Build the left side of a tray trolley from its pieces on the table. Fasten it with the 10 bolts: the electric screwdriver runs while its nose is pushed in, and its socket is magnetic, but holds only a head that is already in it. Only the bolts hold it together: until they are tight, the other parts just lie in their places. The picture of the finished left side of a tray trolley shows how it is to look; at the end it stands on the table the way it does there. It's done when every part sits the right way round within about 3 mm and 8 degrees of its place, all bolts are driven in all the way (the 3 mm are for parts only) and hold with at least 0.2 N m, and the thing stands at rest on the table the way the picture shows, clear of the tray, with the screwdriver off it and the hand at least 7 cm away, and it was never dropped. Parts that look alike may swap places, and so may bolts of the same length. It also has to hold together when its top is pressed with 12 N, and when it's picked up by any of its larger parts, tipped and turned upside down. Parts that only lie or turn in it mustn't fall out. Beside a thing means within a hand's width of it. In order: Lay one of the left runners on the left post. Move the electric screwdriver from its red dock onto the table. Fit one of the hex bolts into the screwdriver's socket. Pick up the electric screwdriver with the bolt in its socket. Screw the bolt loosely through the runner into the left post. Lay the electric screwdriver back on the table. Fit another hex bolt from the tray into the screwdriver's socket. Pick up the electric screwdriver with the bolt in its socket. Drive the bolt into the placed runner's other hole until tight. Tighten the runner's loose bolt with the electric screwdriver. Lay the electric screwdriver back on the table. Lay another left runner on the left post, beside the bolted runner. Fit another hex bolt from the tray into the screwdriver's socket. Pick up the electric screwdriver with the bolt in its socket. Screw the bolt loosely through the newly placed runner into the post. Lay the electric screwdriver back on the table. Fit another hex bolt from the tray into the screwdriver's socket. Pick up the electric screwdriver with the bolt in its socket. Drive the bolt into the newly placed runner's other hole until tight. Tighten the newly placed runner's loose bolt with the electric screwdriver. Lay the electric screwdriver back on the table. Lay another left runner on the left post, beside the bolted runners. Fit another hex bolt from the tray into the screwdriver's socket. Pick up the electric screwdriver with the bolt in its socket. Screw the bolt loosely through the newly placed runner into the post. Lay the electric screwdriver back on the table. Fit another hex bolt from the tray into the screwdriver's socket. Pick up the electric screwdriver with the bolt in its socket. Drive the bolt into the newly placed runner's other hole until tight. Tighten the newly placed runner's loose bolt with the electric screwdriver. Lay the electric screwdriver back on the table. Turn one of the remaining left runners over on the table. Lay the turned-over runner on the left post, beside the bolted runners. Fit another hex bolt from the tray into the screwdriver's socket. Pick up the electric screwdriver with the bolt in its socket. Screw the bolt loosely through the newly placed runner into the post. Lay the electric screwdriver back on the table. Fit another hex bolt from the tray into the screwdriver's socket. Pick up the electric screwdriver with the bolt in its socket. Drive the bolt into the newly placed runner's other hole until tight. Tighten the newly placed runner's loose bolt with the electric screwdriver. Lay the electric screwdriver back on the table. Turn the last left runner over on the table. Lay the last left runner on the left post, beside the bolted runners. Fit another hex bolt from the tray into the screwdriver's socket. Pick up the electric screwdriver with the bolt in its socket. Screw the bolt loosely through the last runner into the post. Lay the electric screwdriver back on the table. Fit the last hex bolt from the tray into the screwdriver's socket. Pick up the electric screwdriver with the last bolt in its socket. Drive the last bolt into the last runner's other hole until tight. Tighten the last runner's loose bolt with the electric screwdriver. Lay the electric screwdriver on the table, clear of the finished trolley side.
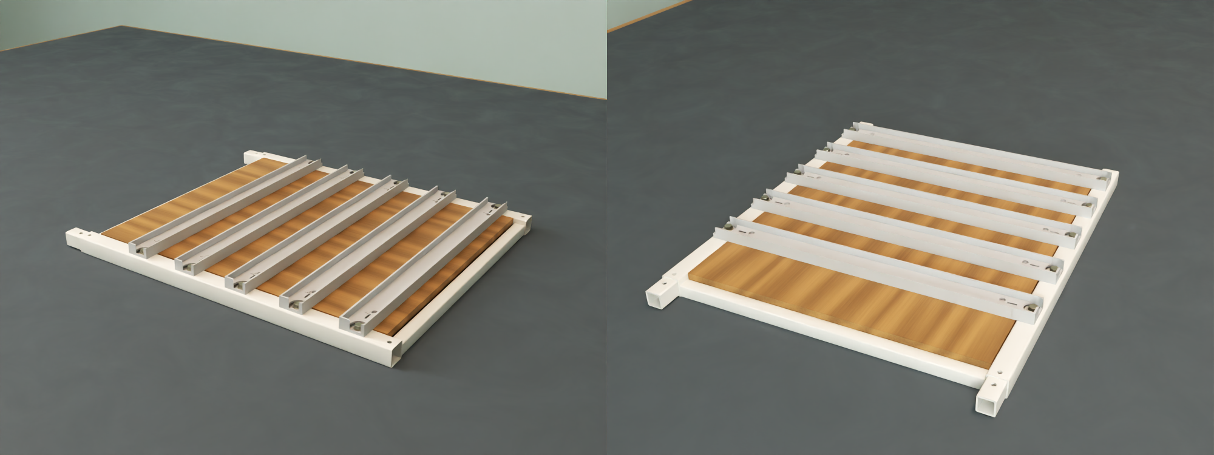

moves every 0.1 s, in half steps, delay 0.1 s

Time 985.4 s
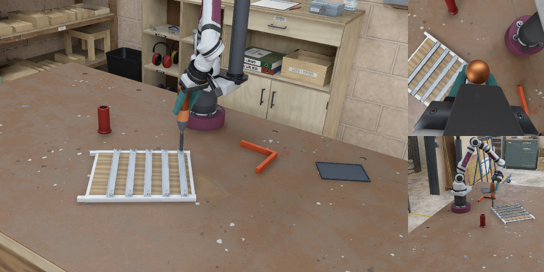C527 R490633550471589535578500562037

R497500497
hold
R500500497
R501500496
R503500497
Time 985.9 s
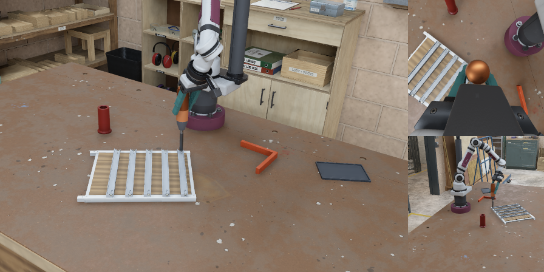C527 R490633550471589537578499562037

R503500500
R504500501
R503500503
R502500504
R500500503
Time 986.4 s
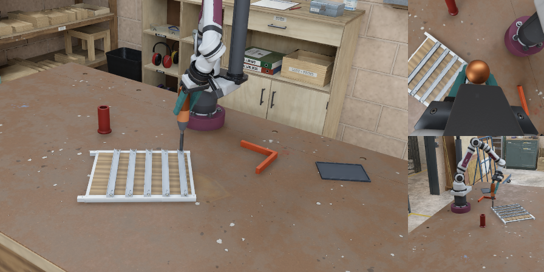C527 R490633550470588536578501563037

R499500501501500499500
R497500500
hold
hold
hold
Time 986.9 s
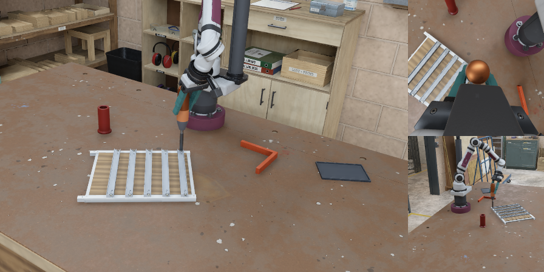C527 R490633550471589536578500562037

hold
hold
hold
hold
R499502501
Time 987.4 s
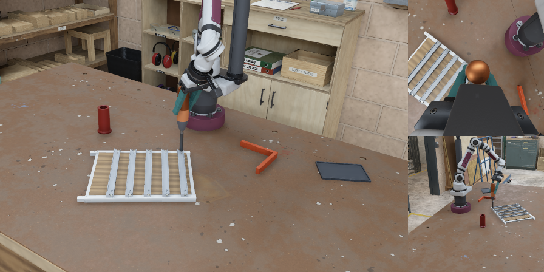C527 R490633550471589536578500563037

R500504503
hold
R500504500
hold
R499504501
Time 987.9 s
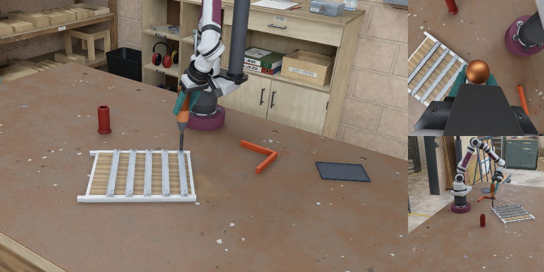C527 R490634550471589536578501563037

R500506503
hold
hold
R499504501
hold
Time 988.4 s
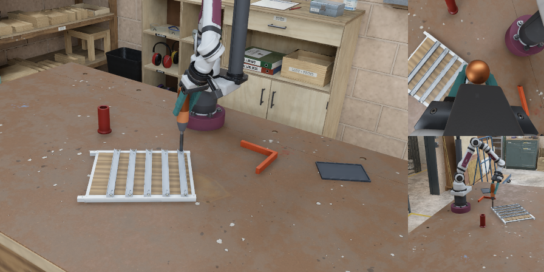C527 R490634550470589535578501563037

R499504501
R500506503
hold
hold
hold
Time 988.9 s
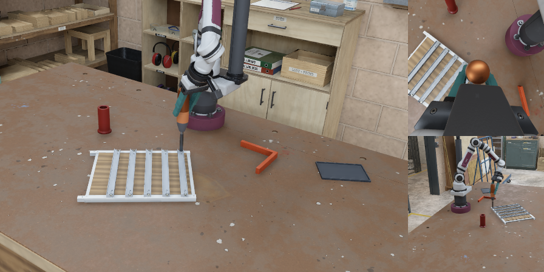C527 R490634550471589535578501563037

R499506501
hold
hold
hold
hold
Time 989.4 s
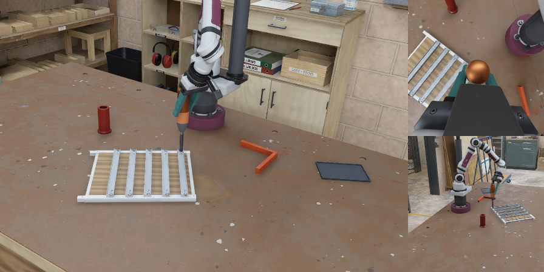C527 R490635550471589536578501563037

R500506503
hold
hold
hold
hold
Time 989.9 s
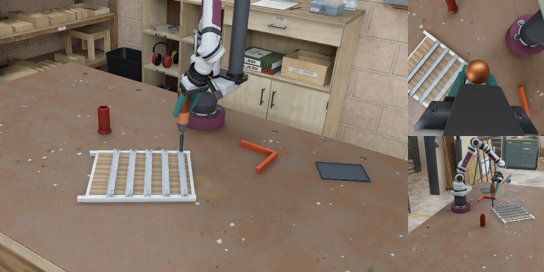C527 R490635550470589535578501563037

hold
hold
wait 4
R500500500
R500492500503500500500
R490494488511500491500
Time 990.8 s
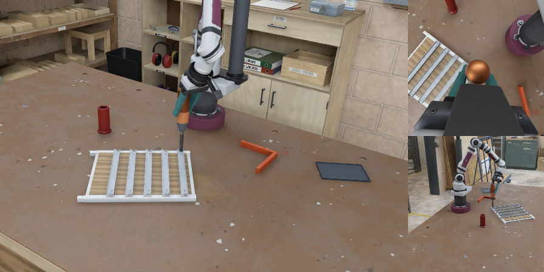C527 R490634550470588536578500563037

R478498471522500482500
R472500463528500479500
R472502463526500481500
R472506466525498479500
R473508467523498481500
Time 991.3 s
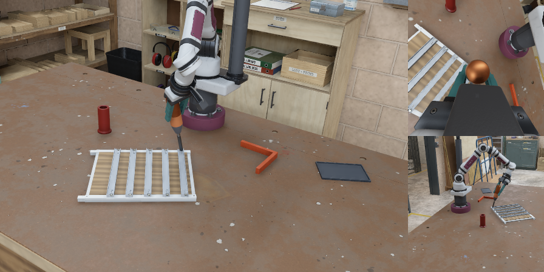C527 R483635542488580558575468558037

R482504478514500488500
R493496490503500497500
R499492499
hold
hold
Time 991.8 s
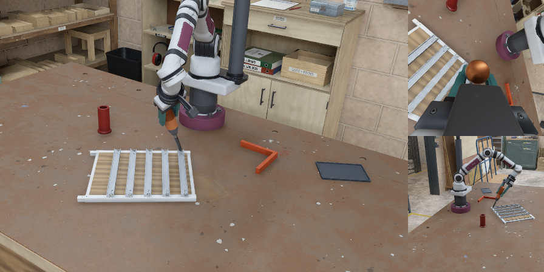C527 R481635539492577563573461556037

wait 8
R501494499501500499500
R503484500
R514486494500496492500
R535500483499492477500
R554514474499488466500
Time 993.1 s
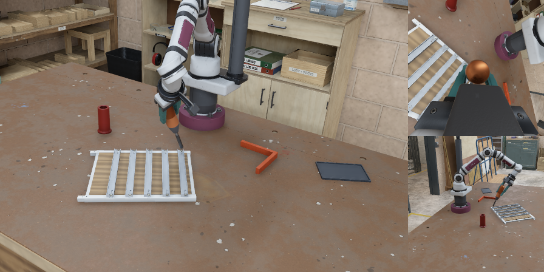C527 R483633538495577563569457558037

R567526469497486456500
R572532466494484451500
R572532466493482449500
R570528469490482449500
R568526471487484447500
